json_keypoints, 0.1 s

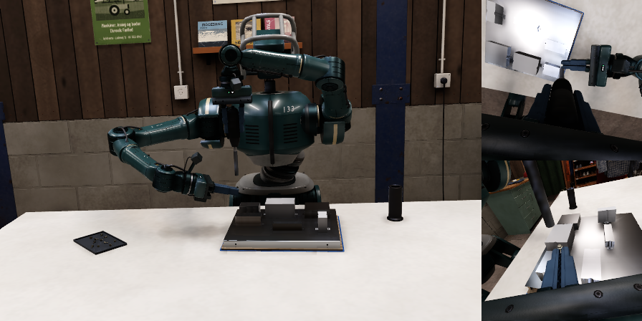R 383 -112 877, -25 93 -27, 97 26 0, 2. L 378 -102 1064, 0 0 -100, 1 -100 0, 33. Base. Camera 1792 35 1279, -97 -8 -21, -8 100 -5
{"right": {"points": [413.0, -223.2, 909.8, 372.5, -114.3, 877.5, 393.7, -108.7, 877.4]}, "left": {"points": [377.5, -102.0, 1183.7, 377.8, -128.1, 1063.7, 377.5, -75.1, 1063.8]}, "base": [0.0, 0.0, 0.000]}

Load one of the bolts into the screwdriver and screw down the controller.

{"right": {"points": [413.8, -223.3, 913.3, 373.1, -114.7, 881.0, 392.8, -109.2, 880.9]}, "left": {"points": [377.3, -101.9, 1184.6, 377.5, -119.2, 1064.6, 377.4, -84.0, 1064.7]}, "base": [-0.1, 0.2, 0.000]}
